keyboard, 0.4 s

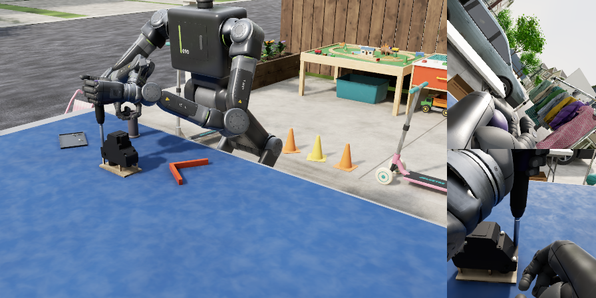R -321 541 1590, 29 85 -43, -83 0 -55, 0, tips 18 37 107, 19 57 108, 6 43 74, -10 40 66, -21 40 59. L -457 382 1508, -94 -10 33, 32 14 94, 0, tips 36 -63 103, 20 -36 69, 6 -35 69, -9 -31 64, -22 -32 60. Base. Camera 1423, 0 38 93, 100 0 0

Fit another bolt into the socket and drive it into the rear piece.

-
